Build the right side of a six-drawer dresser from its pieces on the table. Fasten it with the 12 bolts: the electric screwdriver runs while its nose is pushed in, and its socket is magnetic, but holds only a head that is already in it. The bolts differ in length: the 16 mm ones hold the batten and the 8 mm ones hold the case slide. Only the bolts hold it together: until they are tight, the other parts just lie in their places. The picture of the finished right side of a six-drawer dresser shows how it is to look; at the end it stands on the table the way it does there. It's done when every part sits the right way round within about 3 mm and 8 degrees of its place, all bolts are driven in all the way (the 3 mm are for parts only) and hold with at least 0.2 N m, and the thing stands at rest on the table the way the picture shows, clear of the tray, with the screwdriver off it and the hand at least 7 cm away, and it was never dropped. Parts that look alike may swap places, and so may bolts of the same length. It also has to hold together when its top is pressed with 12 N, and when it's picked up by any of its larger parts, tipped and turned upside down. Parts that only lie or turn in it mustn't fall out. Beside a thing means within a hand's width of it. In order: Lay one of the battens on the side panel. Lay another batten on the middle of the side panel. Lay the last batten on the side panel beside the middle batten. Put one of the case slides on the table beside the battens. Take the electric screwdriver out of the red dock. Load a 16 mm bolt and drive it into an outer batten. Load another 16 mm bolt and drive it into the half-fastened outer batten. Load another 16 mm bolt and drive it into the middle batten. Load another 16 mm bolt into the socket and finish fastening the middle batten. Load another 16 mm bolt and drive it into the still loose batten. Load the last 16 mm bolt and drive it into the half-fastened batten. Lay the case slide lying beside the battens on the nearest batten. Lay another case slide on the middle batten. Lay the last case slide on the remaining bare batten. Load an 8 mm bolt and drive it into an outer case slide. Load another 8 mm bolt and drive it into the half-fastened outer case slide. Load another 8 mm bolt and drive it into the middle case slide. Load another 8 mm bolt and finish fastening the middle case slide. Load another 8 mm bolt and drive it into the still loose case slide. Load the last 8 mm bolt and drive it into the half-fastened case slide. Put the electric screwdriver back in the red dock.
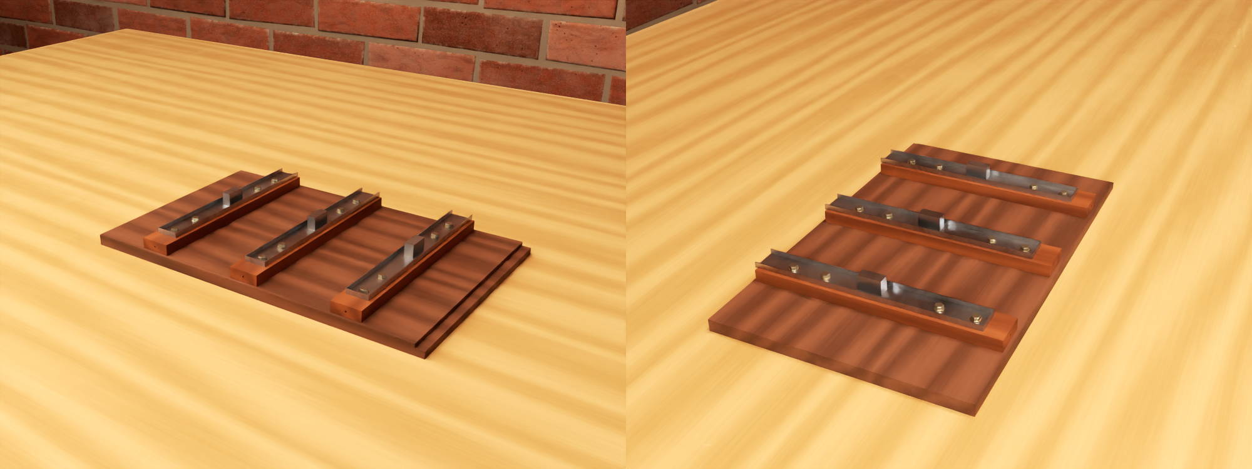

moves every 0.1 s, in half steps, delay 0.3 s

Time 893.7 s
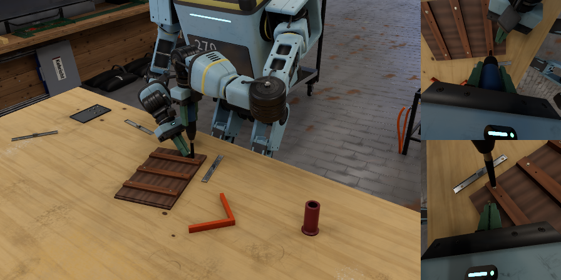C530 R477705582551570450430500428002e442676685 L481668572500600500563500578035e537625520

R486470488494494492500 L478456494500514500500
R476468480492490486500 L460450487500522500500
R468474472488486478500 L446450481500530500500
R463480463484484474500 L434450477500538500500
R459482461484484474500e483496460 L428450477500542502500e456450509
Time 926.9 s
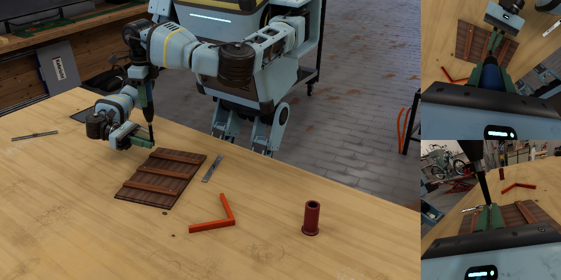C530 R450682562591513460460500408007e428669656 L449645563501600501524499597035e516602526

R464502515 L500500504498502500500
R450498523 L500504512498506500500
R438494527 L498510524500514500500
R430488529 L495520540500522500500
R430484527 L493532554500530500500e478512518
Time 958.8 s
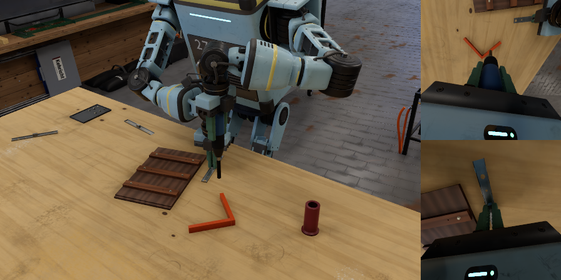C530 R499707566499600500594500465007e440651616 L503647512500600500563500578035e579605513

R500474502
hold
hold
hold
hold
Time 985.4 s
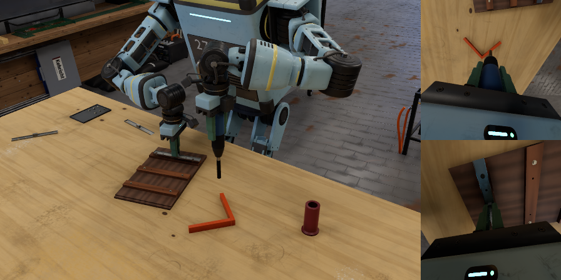C530 R467701577500600500466500406007e414648633 L503647512500600500563500578035e579605513

hold
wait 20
R500502498
hold
R500502500
hold
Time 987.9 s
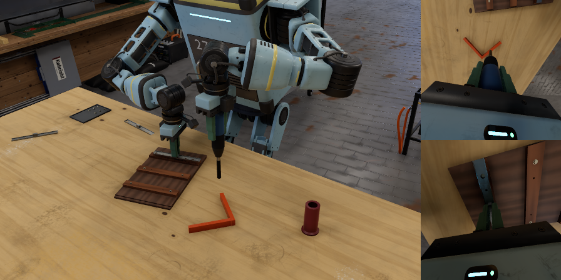C530 R467702577500600500466500406007e414648633 L503647512500600500563500578035e579605513

R500502502
R500504502
hold
R500504500
hold
R500500500
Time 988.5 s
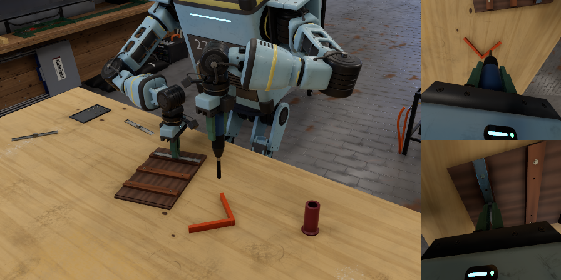C530 R467702577500600500466500406007e414648634 L503647512500600500563500578035e579605513

hold
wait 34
R500500500500500500515
R500500500500500500505
hold
hold
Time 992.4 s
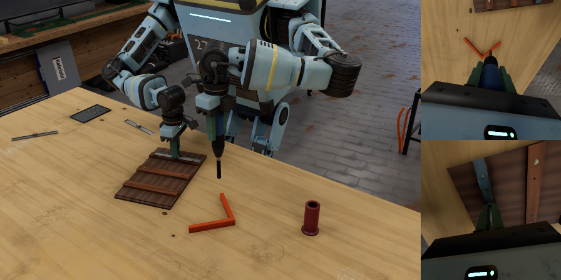C530 R467702577500600500466500406007e414648634 L503647512500600500563500578035e579605513

hold
R500504500
R500506500
hold
hold
hold
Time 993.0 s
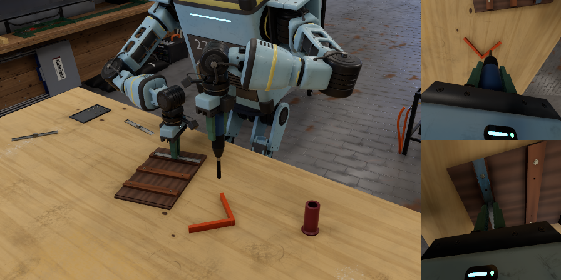C530 R467703577500600500466500406012e414648634 L503647512500600500563500578035e579605513

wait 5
R504502500
R506502500
hold
hold
R496502502
R492502504
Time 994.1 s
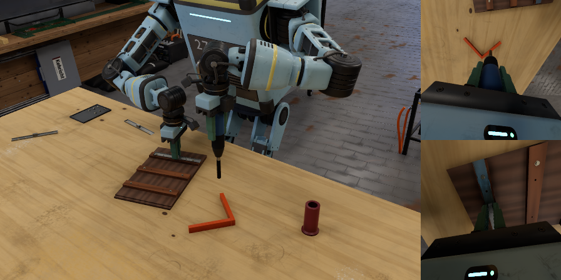C530 R467703577500600500466500406012e415649633 L503647512500600500563500578035e579605513

R492502502
hold
R498502498
R502502494
R502502494
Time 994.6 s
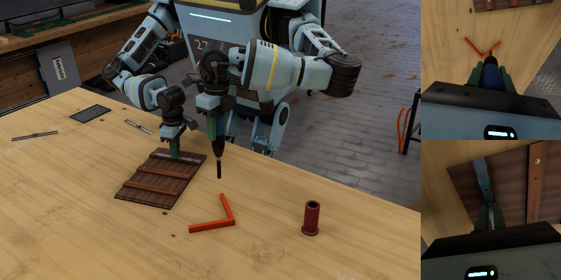C530 R466703577500600500466500406012e414648634 L503647512500600500563500578035e579605513

hold
R502502504
R504500510
R504500510
hold
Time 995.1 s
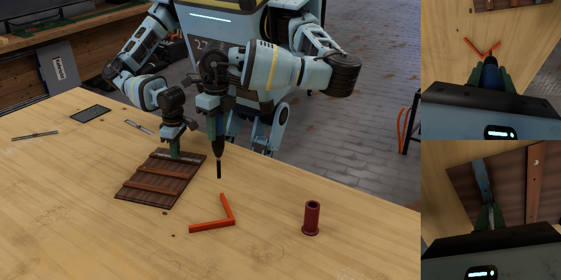C530 R467703576500600500466500406012e415648633 L503647512500600500563500578035e579605513

R502502496
R502502492
hold
R500500496
R498500500
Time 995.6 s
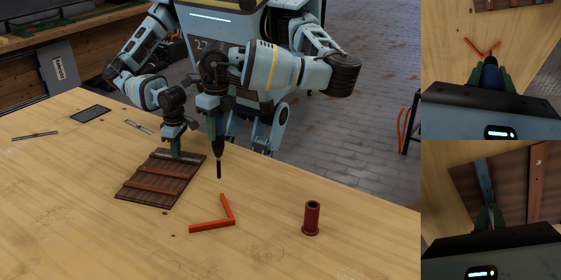C530 R467703577500600500466500406012e415648633 L503647512500600500563500578035e579605513

R498500502
hold
R500500502
hold
hold
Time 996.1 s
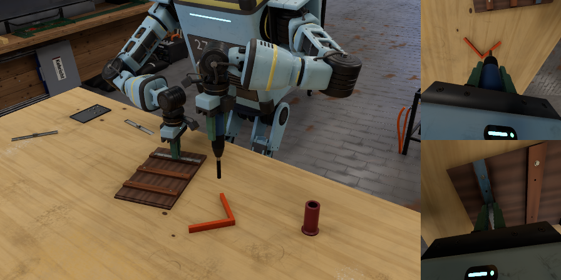C530 R467703577500600500466500406012e415648633 L503647512500600500563500578035e579605513

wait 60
R500502500
hold
R500504500
R504504498
hold
hold
R498504500
R492504502
R490504504
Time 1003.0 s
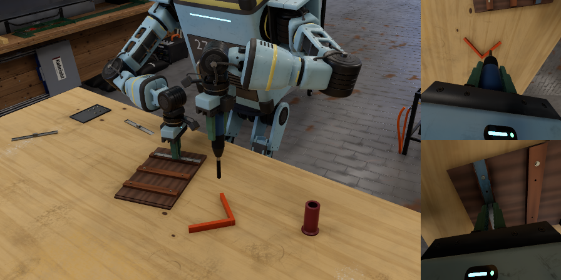C530 R467703577500600500466500406012e415648633 L503647512500600500563500578035e579605513

hold
R496504498
R500504494
hold
hold
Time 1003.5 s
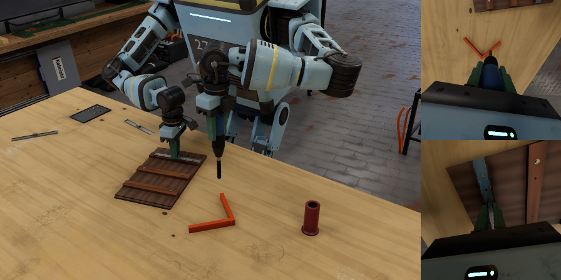C530 R466703577500600500466500406012e414648634 L503647512500600500563500578035e579605513

R502504500
R504504506
hold
hold
R502504500
